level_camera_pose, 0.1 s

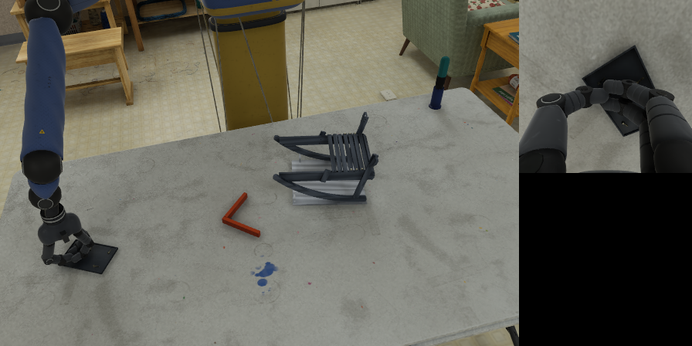R -623 1025 819, -8 100 0, 78 6 63, 0, tips 0 -7 157, 15 6 159, -15 5 159. Base. Camera 1038, -5 66 75, 100 7 0
R344756455492600500578506563000t500500500i500500500m500500500 B500500500

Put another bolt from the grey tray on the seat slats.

Rt500502499i500498499m500499500
